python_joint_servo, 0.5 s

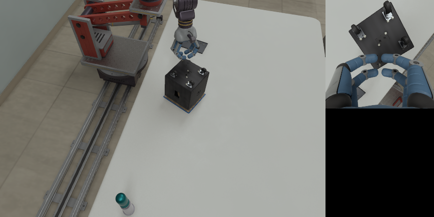R joints 59 37 78 0 51 85, 660 -601 221, 12 -20 -97, -81 -58 2, 6, tips 19 -11 131, 18 11 131, -18 11 131, -18 -11 131. Torso joints 355. Base. Camera 774 -1386 1001, -15 52 -84, 96 27 0
arm.servo_j([1.034, 0.645, 1.368, 0.007, 0.898, 1.481])
arm.gripper.move(0.006)
arm.move_thumb(0.019, -0.011, 0.131)
arm.move_index(0.018, 0.011, 0.131)
arm.move_middle(-0.018, 0.011, 0.131)
arm.move_ring(-0.018, -0.011, 0.131)
torso.move(0.355)
base.move(0.000, 0.000, 0.000)

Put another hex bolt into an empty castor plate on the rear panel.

arm.servo_j([1.035, 0.662, 1.383, 0.003, 0.864, 1.536])
arm.gripper.move(0.007)
